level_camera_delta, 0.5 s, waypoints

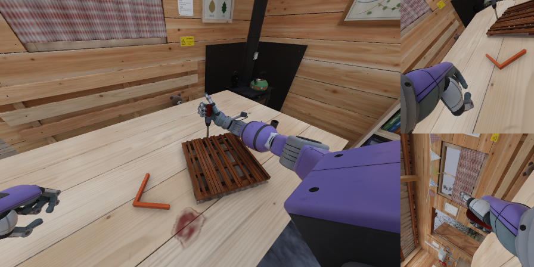R -11 283 522, -84 -35 -42, -39 -16 91, 0, tips 67 94 79, 21 43 82, 5 38 76, -12 36 69. L -383 370 128, -1 100 -1, -9 -1 -100, 4, tips 18 -33 106, 18 -61 108, 6 -44 74, -10 -40 66. Base. Head -36 39. Camera 512, 0 63 78, 100 0 0

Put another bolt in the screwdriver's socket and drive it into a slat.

R500506500500500500500t496502501i500500494m501501493r500502494 L500500500500500500499t500500500i500501500m500500500r500500500 B500500500
